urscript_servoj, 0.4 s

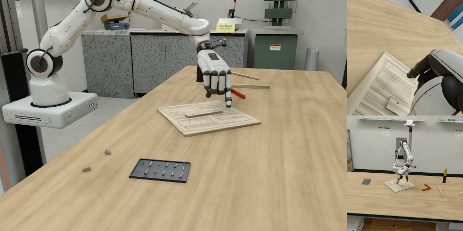R joints -17 40 74 -61 69 70, 784 97 830, 1 -2 -100, 62 -78 2, 97, tips 21 -15 175, 21 144 178, 9 61 105, -14 57 94, -30 56 85. Torso joints 380. Base. Camera 941 -1023 1167, -28 90 -34, 96 29 -1
servoj([-0.3013, 0.6946, 1.2885, -1.0732, 1.2015, 1.2252])
rq_move(74)
set_thumb([0.021, -0.015, 0.175])
set_index([0.021, 0.144, 0.178])
set_middle([0.009, 0.061, 0.105])
set_ring([-0.014, 0.057, 0.094])
set_little([-0.030, 0.056, 0.085])
set_torso([0.380])
set_base([0.000, 0.000, 0.0000])

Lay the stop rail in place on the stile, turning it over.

servoj([-0.2824, 0.5391, 1.5333, -1.0860, 1.0970, 1.3168])
rq_move(124)
set_thumb([0.021, 0.006, 0.176])
set_index([0.021, 0.129, 0.178])
set_ring([-0.014, 0.058, 0.093])
set_little([-0.030, 0.056, 0.084])
